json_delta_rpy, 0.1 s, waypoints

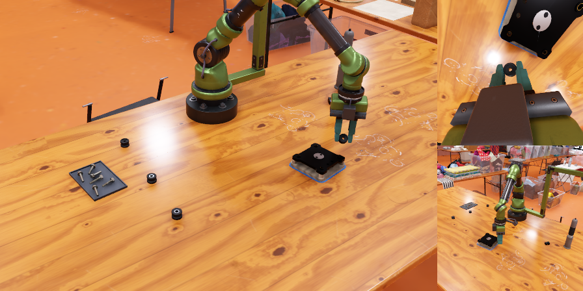R 424 156 65, 0 1 -100, -72 -69 -1, 25. Camera 1199 -852 815, -68 50 -54, 59 81 1

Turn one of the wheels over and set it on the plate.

{"arm": {"position": {"x": -4.5, "y": -6.7, "z": 3.4}, "rotation": {"roll": -3.7, "pitch": -3.4, "yaw": -0.5}, "grip": 0.00}}
